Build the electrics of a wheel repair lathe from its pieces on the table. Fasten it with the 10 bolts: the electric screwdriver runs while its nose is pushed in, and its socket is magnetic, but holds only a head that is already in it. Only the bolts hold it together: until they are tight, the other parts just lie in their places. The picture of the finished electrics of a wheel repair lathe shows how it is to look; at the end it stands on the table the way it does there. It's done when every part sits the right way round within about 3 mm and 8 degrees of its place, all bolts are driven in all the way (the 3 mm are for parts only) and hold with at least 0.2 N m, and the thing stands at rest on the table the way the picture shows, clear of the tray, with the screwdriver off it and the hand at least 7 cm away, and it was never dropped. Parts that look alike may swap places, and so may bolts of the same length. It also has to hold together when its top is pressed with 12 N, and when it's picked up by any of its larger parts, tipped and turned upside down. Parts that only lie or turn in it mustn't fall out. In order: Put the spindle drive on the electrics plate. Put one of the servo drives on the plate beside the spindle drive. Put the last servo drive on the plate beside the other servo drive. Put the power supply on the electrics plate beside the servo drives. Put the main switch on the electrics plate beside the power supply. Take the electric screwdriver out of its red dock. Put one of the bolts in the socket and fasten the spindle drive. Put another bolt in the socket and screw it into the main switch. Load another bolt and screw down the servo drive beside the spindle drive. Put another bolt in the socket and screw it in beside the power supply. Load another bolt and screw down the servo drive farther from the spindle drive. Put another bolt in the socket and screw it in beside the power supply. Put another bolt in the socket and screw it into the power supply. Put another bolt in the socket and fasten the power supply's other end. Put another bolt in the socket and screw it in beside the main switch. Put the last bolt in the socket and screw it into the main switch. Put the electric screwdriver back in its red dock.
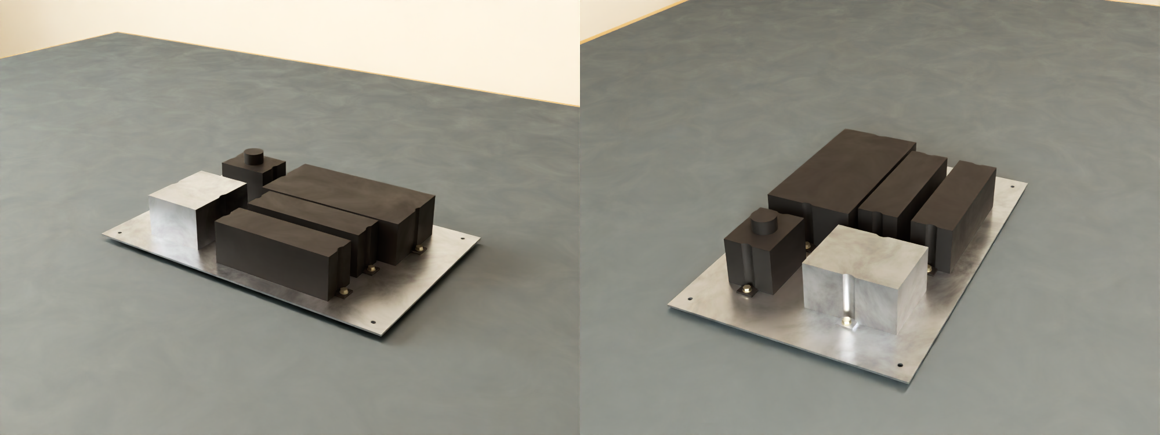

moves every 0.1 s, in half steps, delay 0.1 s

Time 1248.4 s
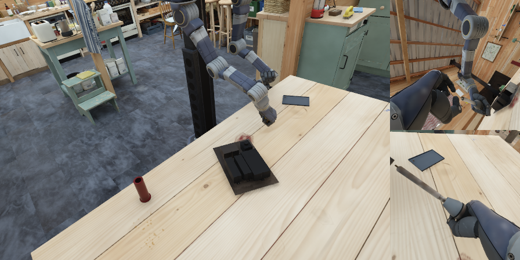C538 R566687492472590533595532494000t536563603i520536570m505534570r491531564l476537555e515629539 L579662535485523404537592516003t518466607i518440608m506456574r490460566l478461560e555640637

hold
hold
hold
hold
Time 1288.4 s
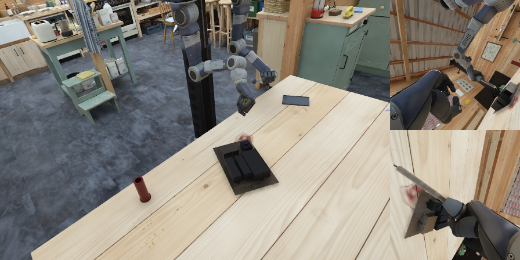C538 R531653464447561441583526451000t536563603i520536570m505534570r491531564l476537555e487640559 L579662535485523404537592516003t518466607i518440608m506456574r490460566l478461560e555640637

R458464473463502509500
R458464473463502509500
R458464473464502508500
R458464470464504508500i500508487
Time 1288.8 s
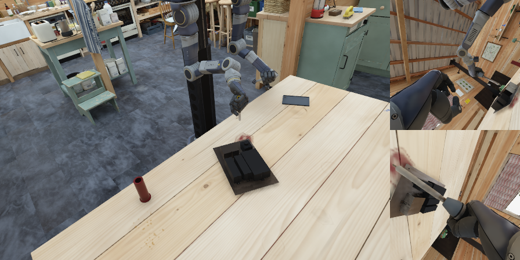C538 R522644457442539428581517444000t536563603i520535570m505534570r491531564l476537555e480641563 L579662535485523404537592516003t518466607i518440608m506456574r490460566l478461560e555640637

R459464468463504509500
R460466469466502509500
R467470478470500506500l503507497
R475476484475500505500
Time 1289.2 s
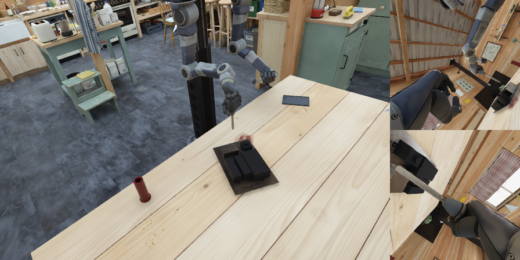C538 R514637450439517423579507439000t536563603i520536570m505534570r491531564l476537555e478640565 L579662535485523404537592516003t518466607i518440608m506456574r490460566l478461560e555640637

R480482487482502505500
R484486492488502504500
R489490495492500502500
R493494496494500501500
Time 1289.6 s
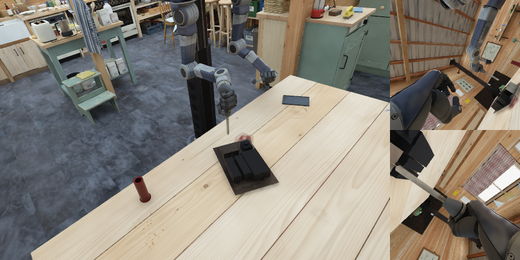C538 R509632446438502422578501438000t536563603i520536570m505534570r491531564l476537555e477640566 L579662535485523404537592516003t518466607i518440608m506456574r490460566l478461560e555640637

hold
R497496501498500499500i501508487
hold
hold
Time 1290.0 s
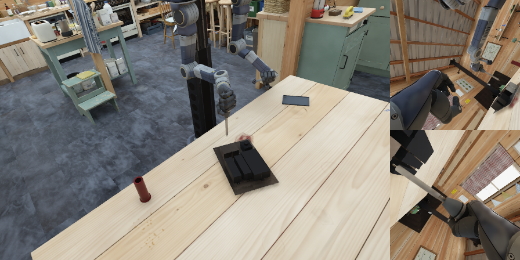C538 R508632446438500422578500438000t536563603i520536570m505534570r491531564l476537555e477640566 L579662535485523404537592516003t518466607i518440608m506456574r490460566l478461560e555640637

hold
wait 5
B501499500
B505493500
B513483500
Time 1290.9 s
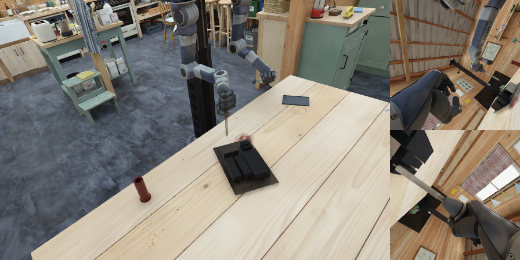C538 R508632446438500422578500438000t536563603i520536570m505534570r491531564l476537555e477640566 L579662535485523404537592516003t518466607i518440608m506456574r490460566l478461560e555640637

B522472500
B529463501
B534457501
Rl503506496 B538454500
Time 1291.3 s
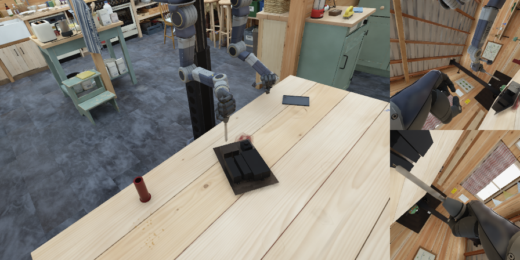C538 R505632429438500421579500438000t536563603i520536570m505534570r491531564l476537555e473640546 L576662518485523404537592516003t518466607i518440608m506456574r490460566l478461560e551640617

B539452500
B537453501
B533458501
B529464500
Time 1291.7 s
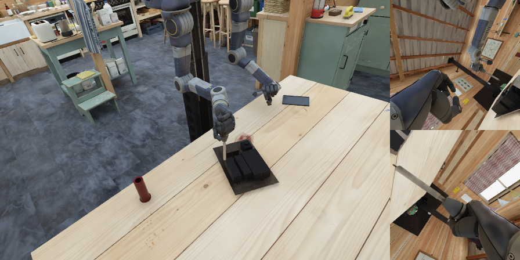C538 R501632402438500421579500438000t536563603i520535570m505534570r491531564l476537554e469640520 L572662491485523404537592516003t518466607i518440608m506456574r490460566l478461560e546640591

B523472500
B515481500
L502498508
Ri500509487l502507497
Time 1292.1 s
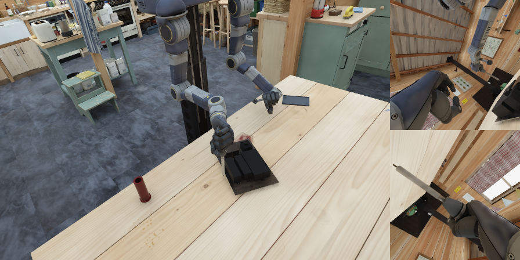C538 R498632388438500421579500438000t536563603i520535570m505534570r491531564l476537554e467640509 L569662477485523404537591516003t518466607i518440608m506456574r490460566l478461560e544640581

hold
hold
hold
R499502494
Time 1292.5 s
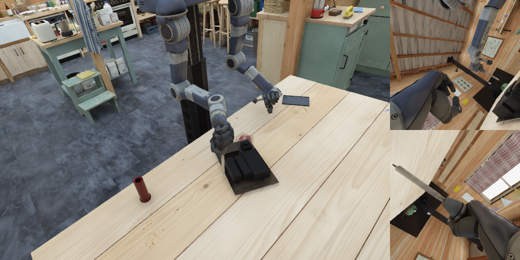C538 R499631390438500421579500438000t536563603i519536570m505534570r491531564l476537554e467640510 L569662480485523404537592516003t518466607i518440608m506456574r490460566l478461560e545640581

hold
hold
hold
hold
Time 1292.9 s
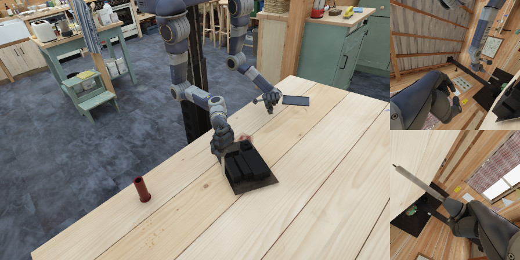C538 R499632389438500421579500438000t536563603i519536570m505534570r491531564l476537554e467640510 L569662479485523404537592516003t518466607i518440608m506456574r490460566l478461560e545640581

hold
Ri501509487l503506497
hold
Rr499509486
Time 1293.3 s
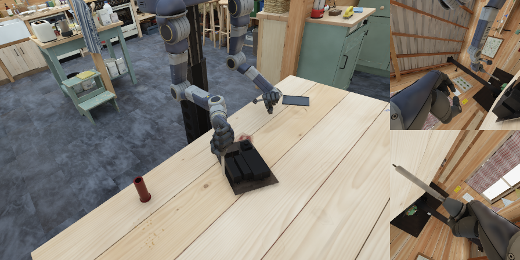C538 R499632389438500421579500438000t536563603i520536570m505534570r491531564l476537554e467640510 L569662479485523404537592516003t518466607i518440608m506456574r490460566l478461560e545640581

Lt500501502i499498503m500500501
Lt500510510i498488512m499499513r500501506l501501502
Lt500525517i499472517m498483537r499497528l502503516
Rr498509486 Lt499538515i500463512m497460547r497469551l499487540
Lt500532507i503469503m498446534r496441547l493453545
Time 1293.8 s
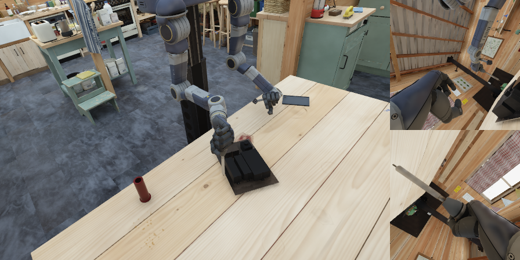C538 R499632389438500421579500438000t536563603i520536570m505534570r491531564l476537554e467640510 L569662479485523404537592516022t518477617i516425621m505455591r490462576l480463564e545640581

Lt498522499i504487499m500458513r498443525l490435525
Ri501509488 Li504495499m501474502r501468505l494452503
Lr501484498l500479494
Ll501492496
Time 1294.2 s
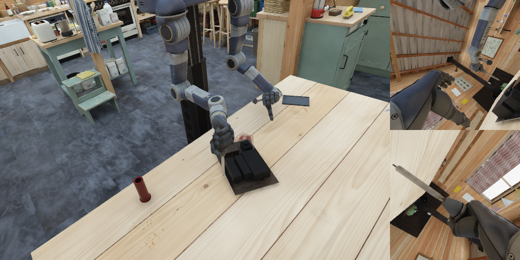C538 R499632389438500421579500438000t536563603i520536570m505534570r491531564l476537554e467640510 L569662479485523404537592516096t516511623i521396625m504397626r488400623l471402606e545640581

Li500499500
Lm500499499
hold
L497500501501500498500t499498501i500501501m500502500r500502500l500501500
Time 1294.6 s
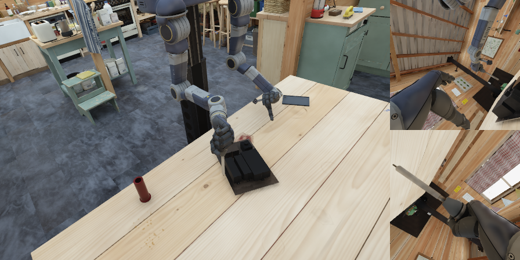C538 R499632389438500421579500438000t536563603i520536570m505534570r491531564l476537554e467640510 L569662479485523404537592516096t516512623i521395625m504394625r487394622l472397603e545640581

Rr499509486 L492500495508504495500t500494502i500503501m500502500
L486502488515510491500t500486503i500507502m500504500r500506500l500503502
L479504484523514486500t500472504i500515503m500509500
L475504479527516484500t500471503i499517503m500510501r500507500l500502501
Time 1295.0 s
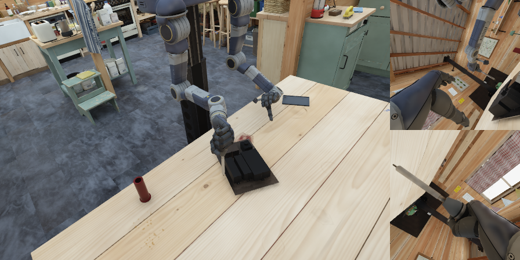C538 R499632389438500421579500438000t536563603i520536570m505534570r491531564l476537554e467640510 L567663477482532407542588522088t515502626i521401626m504397625r488398622l472401605e545640581

L475504476528516483500t501465498i499520500m500512500l500503501
L475502476528516483500t501475496i500514499m500509500r500505500l500504502
L476502477528516483500t502480493i500514497m500514499r500505500l500504502
L476504477528516483500t499511499i501506498m500518500r500521500l500522503
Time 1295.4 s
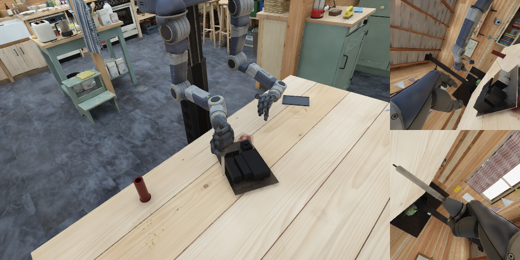C538 R499632389438500421579500438000t536563603i520536570m505534570r491531564l476537554e467640510 L561665472477553419557576533032t516464625i520424627m504411625r488405622l472404606e547640578

L475504479526516481500t499525501i501494499m500506500r500514500l500511502
L475504479525516483500t498519502i501496500m500505500r500513500l500509501
L474506478527516484500t499516500i500490500m500493500r500496500l500494500
L472506477528516483500t500510500i500492500m500493500r500494500l500494500
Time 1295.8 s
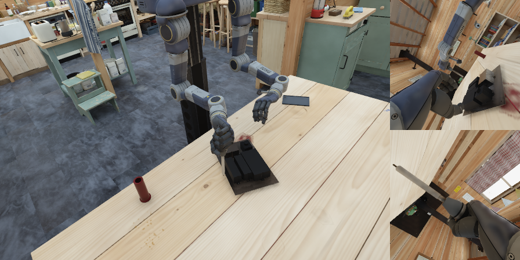C538 R499632389438500421579500438000t536563603i520536570m505534570r491531564l476537554e467640510 L556667467476572435570560539044t515482625i521423626m504423625r488422622l472418610e551641572

Rl503506498 L472506477528516483500
L472504477528516483500
L473504475528516483500
L472506477528516483500
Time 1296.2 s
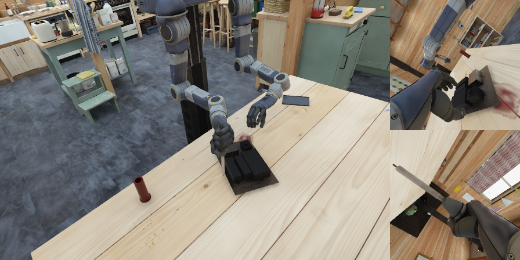C538 R499632389438500421579500438000t536563603i520536570m505534570r491531564l476537555e467640510 L550669462480587455582540541061t515491625i521415626m504415625r488415622l472412609e555639561

Rl503506497 L474508478528516483500
L474506478527518484500
Ri501508487 L474506478527516484500
L473506480526516481500
